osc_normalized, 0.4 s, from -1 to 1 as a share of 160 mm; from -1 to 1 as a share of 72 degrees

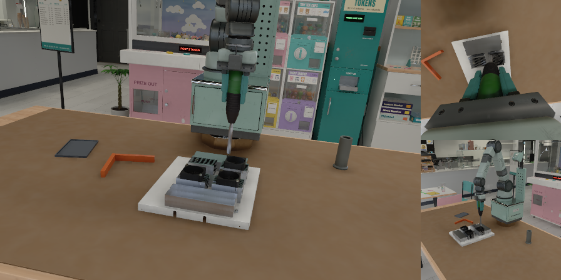R 327 48 241, 0 0 -100, 1 100 0, 37. Camera 1210 152 428, -93 -17 -33, -20 98 7

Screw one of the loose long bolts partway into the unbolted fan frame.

[0.008, -0.012, 0.000, 0.000, 0.000, 0.000, 0.98]
